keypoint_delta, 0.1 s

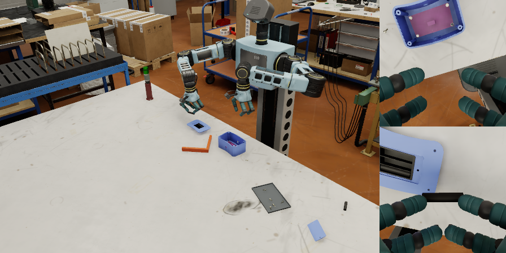R -32 868 1625, 6 100 3, -79 3 61, 30, tips 19 -23 109, 19 23 109, -19 10 107, -19 -8 106. L 206 764 1383, -1 100 0, -31 0 95, 36, tips 19 26 110, 19 -26 110, -19 -25 110, -19 26 110. Base. Camera 929, -3 51 86, 100 6 0

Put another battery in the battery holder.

R533508447484501508518498502t500502498i500495498m500501500r500499500 L503498496501500504503499495t500501501i500499501m500501500r500500500 B500500500
